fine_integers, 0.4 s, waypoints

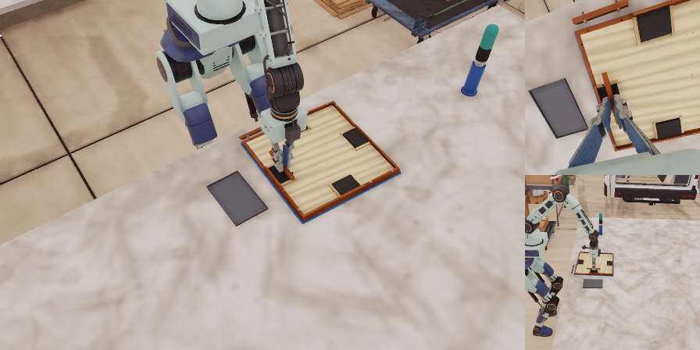R 499 -107 54, 0 0 -100, 6 100 0, 9. Base. Camera 1214 -636 1099, -53 34 -78, 56 83 -1
49907,-10697,5385,-960,-31397,-14,894,0,0,0

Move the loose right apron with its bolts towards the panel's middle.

49907,-10697,3585,-960,-31409,-10,479,0,-19,0
